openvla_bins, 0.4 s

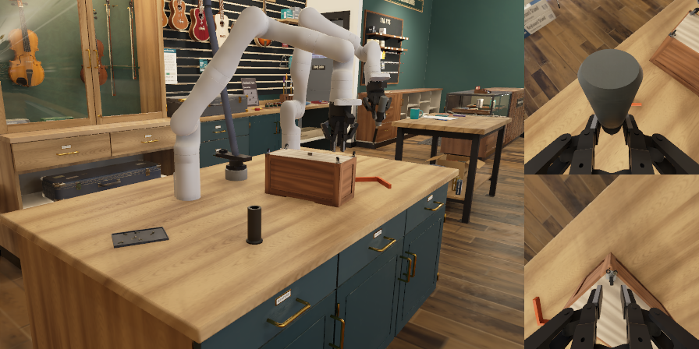R 263 -104 1423, -1 97 25, -98 4 -20, 26. L 506 -261 1785, 6 96 -27, -99 3 -13, 30. Camera 464, 1 -97 -24

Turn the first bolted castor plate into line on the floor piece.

126 144 132 127 112 124 78 128 128 128 128 128 128 0
